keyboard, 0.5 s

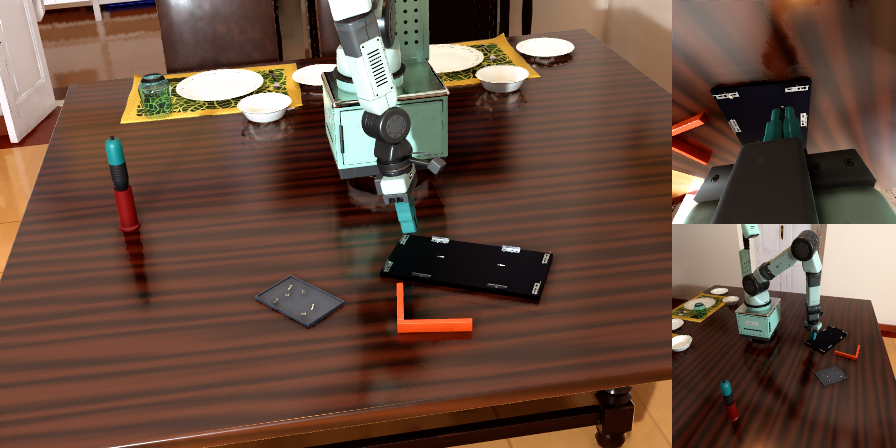R 91 886 1562, 17 98 -5, 27 0 96, 6. Camera 947, -3 49 87, 100 6 0

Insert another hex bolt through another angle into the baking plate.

> a4 f2 w34 i3 e5 j11 x6
